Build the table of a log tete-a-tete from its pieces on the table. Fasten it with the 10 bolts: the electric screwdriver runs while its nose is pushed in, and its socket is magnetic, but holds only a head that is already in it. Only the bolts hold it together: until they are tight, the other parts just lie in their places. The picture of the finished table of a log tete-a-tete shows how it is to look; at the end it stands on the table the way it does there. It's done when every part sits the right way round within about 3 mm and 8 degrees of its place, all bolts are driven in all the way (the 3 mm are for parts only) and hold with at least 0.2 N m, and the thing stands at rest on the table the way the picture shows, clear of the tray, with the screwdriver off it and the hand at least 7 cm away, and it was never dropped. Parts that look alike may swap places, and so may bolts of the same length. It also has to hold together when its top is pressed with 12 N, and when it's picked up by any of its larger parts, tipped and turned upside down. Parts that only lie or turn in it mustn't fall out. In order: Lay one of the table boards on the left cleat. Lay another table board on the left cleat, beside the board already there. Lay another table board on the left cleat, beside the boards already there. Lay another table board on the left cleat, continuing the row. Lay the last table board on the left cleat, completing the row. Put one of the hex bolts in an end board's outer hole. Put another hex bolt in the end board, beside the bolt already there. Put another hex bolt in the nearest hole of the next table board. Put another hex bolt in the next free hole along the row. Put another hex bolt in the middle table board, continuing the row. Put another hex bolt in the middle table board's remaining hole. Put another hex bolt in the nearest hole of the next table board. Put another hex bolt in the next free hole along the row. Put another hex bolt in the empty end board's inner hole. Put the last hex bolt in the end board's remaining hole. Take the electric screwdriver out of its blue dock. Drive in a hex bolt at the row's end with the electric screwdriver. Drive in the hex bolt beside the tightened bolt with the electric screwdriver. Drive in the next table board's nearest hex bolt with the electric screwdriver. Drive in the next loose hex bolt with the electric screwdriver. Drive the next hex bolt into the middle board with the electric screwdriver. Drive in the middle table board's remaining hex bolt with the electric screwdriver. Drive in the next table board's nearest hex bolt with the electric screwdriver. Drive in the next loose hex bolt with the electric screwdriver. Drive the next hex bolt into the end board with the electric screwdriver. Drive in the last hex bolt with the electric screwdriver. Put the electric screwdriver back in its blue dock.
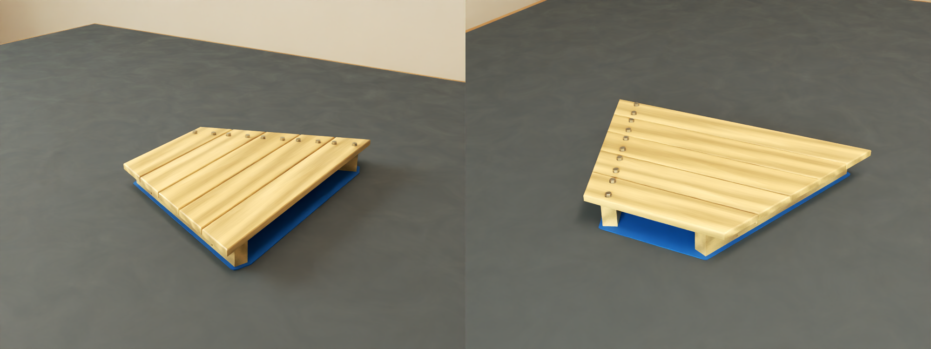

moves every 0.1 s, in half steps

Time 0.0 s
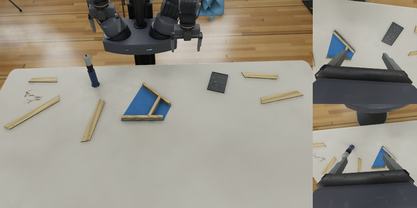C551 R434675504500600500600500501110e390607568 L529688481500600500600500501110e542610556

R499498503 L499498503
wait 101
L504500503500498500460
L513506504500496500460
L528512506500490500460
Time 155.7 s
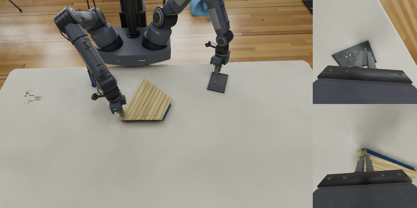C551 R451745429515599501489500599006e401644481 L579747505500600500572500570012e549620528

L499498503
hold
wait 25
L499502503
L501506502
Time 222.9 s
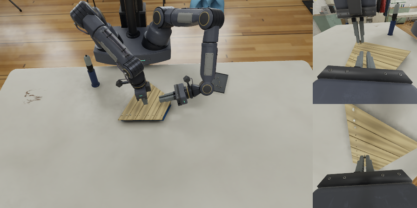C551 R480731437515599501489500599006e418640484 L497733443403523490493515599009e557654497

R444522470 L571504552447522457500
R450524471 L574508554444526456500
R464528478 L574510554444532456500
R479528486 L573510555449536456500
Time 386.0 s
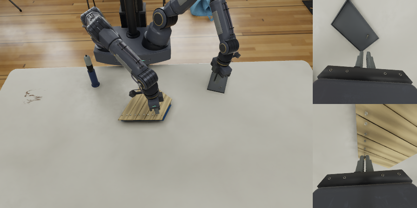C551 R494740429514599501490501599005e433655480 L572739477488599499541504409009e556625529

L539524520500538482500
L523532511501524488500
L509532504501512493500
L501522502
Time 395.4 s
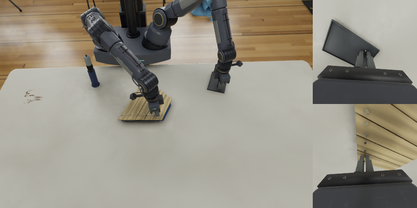C551 R495745429514599501490501599005e434658480 L579754481500600501517501401009e561632524

L498502501
L498502501
L498498501
hold
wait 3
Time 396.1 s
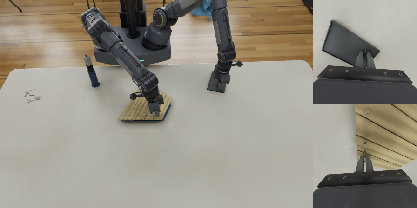C551 R495745429514599501490501599005e434658480 L579754481500600501517501401009e561632524

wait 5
R498498501500500500514 L498498501500500500491
R498498501500500500504
L498500501
hold
hold
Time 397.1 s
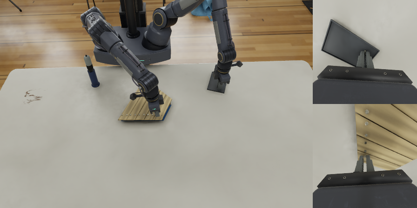C551 R495745428514599501490500599008e434658480 L579754480500600501517500401002e561632523

hold
hold
hold
hold
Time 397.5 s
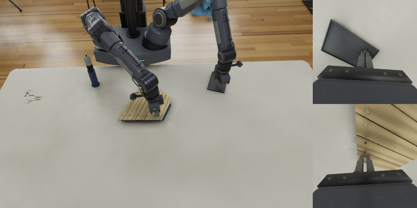C551 R495745428514599501490500599008e434658480 L579754480500600500517500401002e561632523

hold
L497498504
R499496503 L497490504
R498490501 L497480504
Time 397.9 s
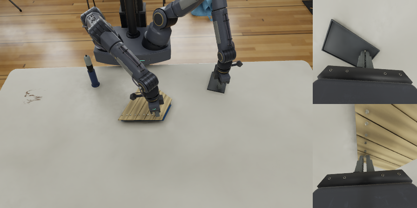C551 R495745428514599501490500599008e434658480 L579754481500600501517501401002e561632524

R496480502 L496464500
R496468502500500500506 L493454499499494503500
R492456506 L481452494499484507500
R486448512 L470458488500470513500
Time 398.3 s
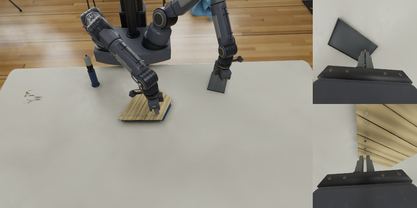C551 R494739429514599501490500599008e433655481 L577746480498600500522501402002e558627527

R471442522 L453470479502456521500
R458446532 L442482473503442528500
R454458534 L433488469506438530500
R458470532 L429490466510436533500
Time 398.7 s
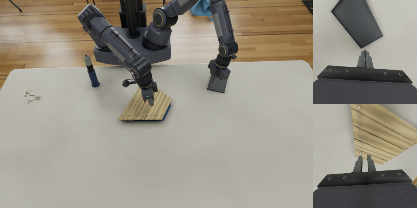C551 R487728434514599501490501599014e425642485 L566741475480598499557511419002e557627527

R468480525 L427492465515434535500
R480488514 L430494468517436534500
R488494508 L430494468522436534500
L432494467526438534500
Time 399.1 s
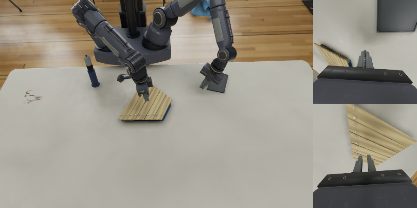C551 R482725438514599501490501599014e420637487 L550740467457590496582538458002e558630522

L435494468529442535500
L436494470531444536500
L433492469537444537500
L433490469539446537500
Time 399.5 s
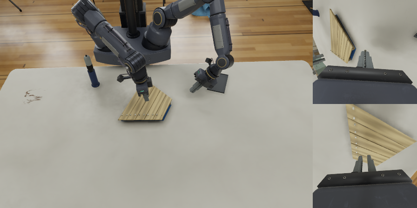C551 R482725438514599501490500599014e420637487 L538739461440580495580560500002e559635515

L432490467541450537500
L435490468543452537500
L432490467548454538500
L434488471550460537500
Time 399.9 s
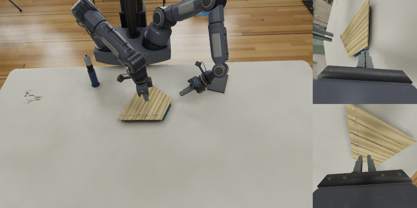C551 R482725438514599501490500599014e420637487 L522737453421561492548570553002e559641508

L434488471553462538500
L434488471553464538500
L436488470555470537500
L433488469558474540500
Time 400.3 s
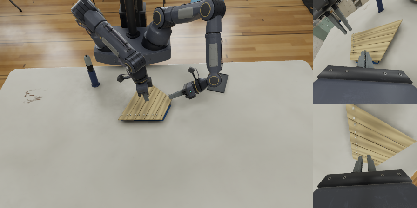C551 R482725438514599501490500599014e420637487 L508735447409540491513549586002e557649500

L436490470557478538500
L436492470554480536500
L435494472547486530500
L436496479536490522500
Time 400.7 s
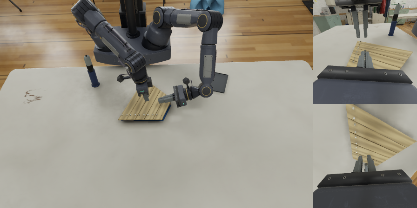C551 R482725438514599501490500599014e420637487 L494733440403520490492511599002e555658493

L439498486520494512500
L449502492507498505500
L462502495504500503500
L477500498
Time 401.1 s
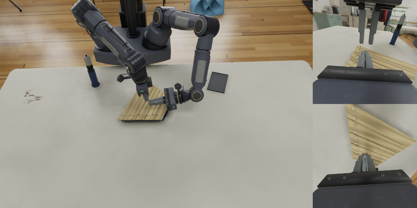C551 R482725438514599501490500599014e420637487 L483734438402515490490500599002e551661489

hold
hold
hold
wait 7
R499502503
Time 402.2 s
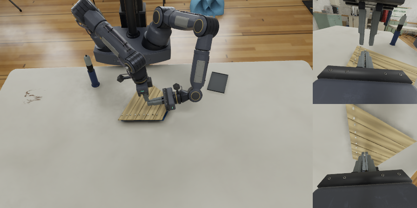C551 R482725438514599501490500599014e420637487 L482734438402515490490500599002e551661489

R504510503
R505518502
R505520502
R503518501
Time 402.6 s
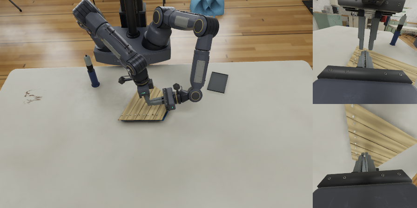C551 R483729438514599501490500599014e422639486 L482734438402515490490500599002e551661489

R501510502
R499504503
hold
hold
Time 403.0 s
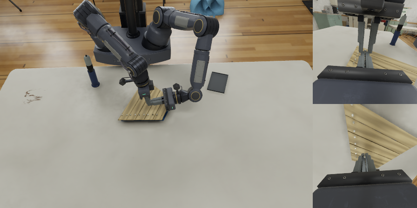C551 R484730438514599501490500599014e422640485 L482734438402515490490500599002e551661489

R498498501499500498486
hold
R498498501500500500500
hold
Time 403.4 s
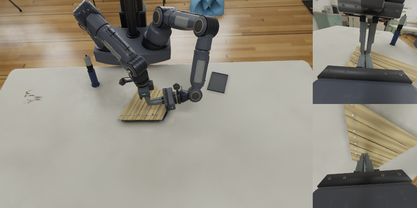C551 R484730438514599501490500599006e422640485 L482734438402515490490500599002e551661489

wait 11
L497500504499500498515
L497500504499500498508
hold
hold
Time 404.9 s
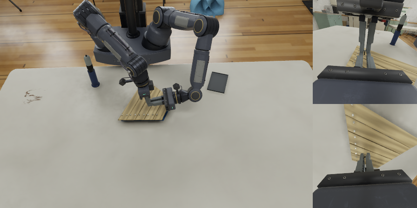C551 R484730438514599501490500599006e422640485 L482734438402515490489500599016e551661489

hold
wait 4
L498498501
L503498501
L508496503
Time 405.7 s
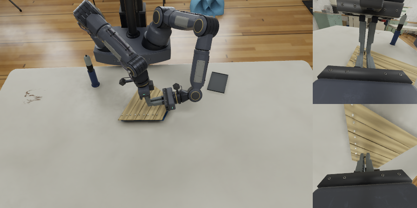C551 R484730438514599501490500599006e422640485 L482734438402515490490500599009e551661489

L521494505
L535492507
R503500501 L552488510
R512504496 L565484514
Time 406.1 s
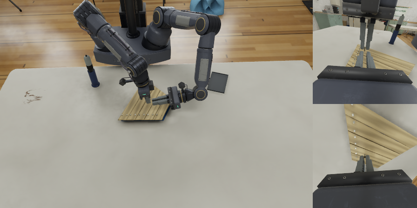C551 R484730438514599501490500599006e422640485 L488733439402516490489500599009e554660491

R526508489 L572478513
R543512478 L573476512
R552518474 L557480511
R555522472 L539484507
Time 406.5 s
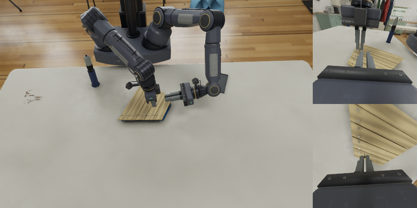C551 R492734433514599502490500599006e430648483 L505728441402516489489500599009e558657496

R547524478 L518490504
R532526484 L506494504
R516524492 L499498503
R505516497
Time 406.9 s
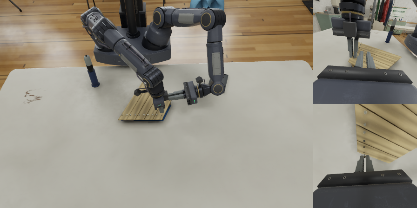C551 R500739429514599501490500599006e438658481 L508727441402516490489500599009e559657497

R500508500
hold
R496500502
hold
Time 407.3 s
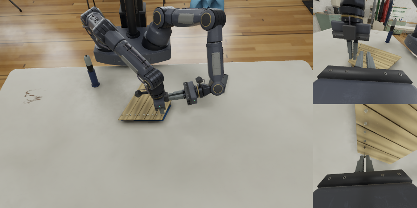C551 R500741429514599501490500599006e438659481 L507727441402515490490500599009e559657497

hold
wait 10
R499500503
R501504502
R501508502
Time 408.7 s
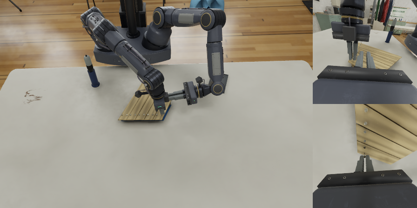C551 R501741429514599501490500599006e439659481 L507727441402515490490500599009e559657497

R501510502
R499508503
R498504501
R498502501
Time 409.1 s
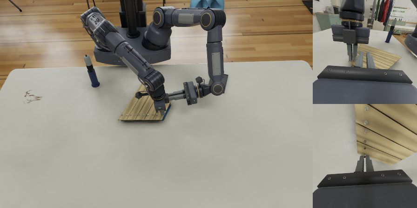C551 R501743429514599501490500599006e439660481 L507727441402515490490500599009e559657497

R499502503
hold
R499502503
hold
R499504503
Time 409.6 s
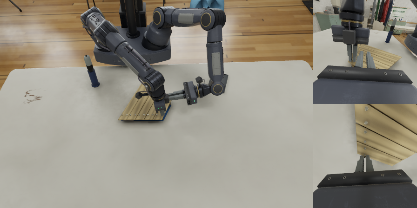C551 R501743429514599501490501599006e439661481 L507727441402515490490500599009e559657497

hold
R499506503
R499508503
R498498501
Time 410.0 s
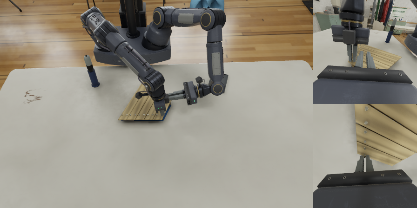C551 R501743429514599501490501599006e439661481 L507727441402515490490500599009e559657497

R499498503
hold
hold
hold
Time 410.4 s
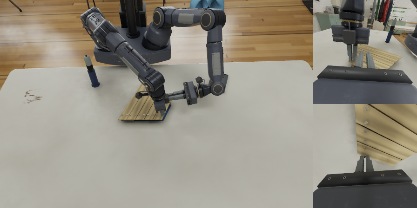C551 R501743429514599501490500599006e439661481 L507727441402515490490500599009e559657497

hold
hold
hold
hold
hold
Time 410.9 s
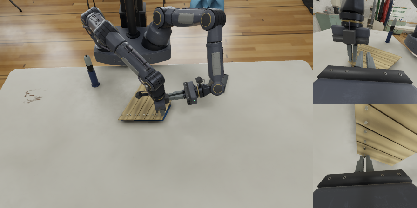C551 R501743429514599501490500599006e439661481 L507727441402515490490500599009e559657497

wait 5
R498498501
R496496502
hold
R496498502
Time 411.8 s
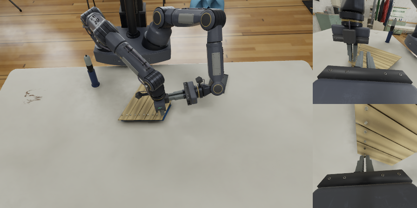C551 R501743429514599501490500599006e439660481 L507727441402515490490500599009e559657497

hold
R496500502
R498500501
R498502501
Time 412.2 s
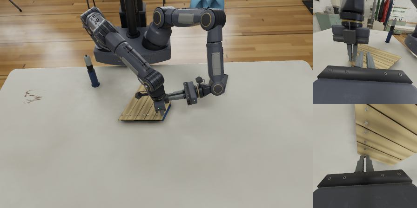C551 R501743429514599501490500599006e439661481 L507727441402515490490500599009e559657497

hold
R496502502
hold
R498500501
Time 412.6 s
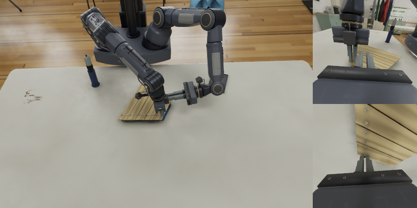C551 R501744429514599501490500599006e439661481 L507727441402515490490500599009e559657497

R499502503
R499504503
hold
hold
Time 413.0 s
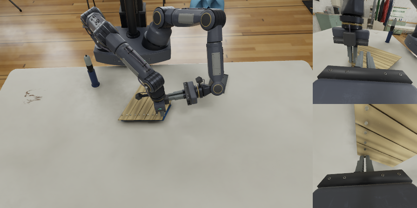C551 R501745429514599501490500599006e439661480 L507727441402515490490500599009e559657497

hold
hold
hold
hold
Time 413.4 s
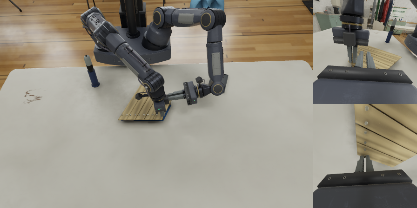C551 R501745429514599501490500599006e439661480 L507727441402515490490500599009e559657497

hold
hold
hold
hold
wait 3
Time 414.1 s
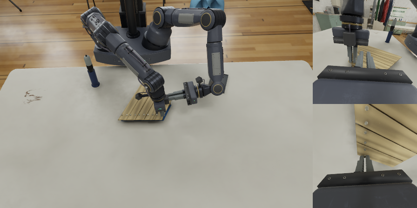C551 R501745429514599501490500599006e439661480 L507727441402515490490500599009e559657497

hold
hold
hold
hold
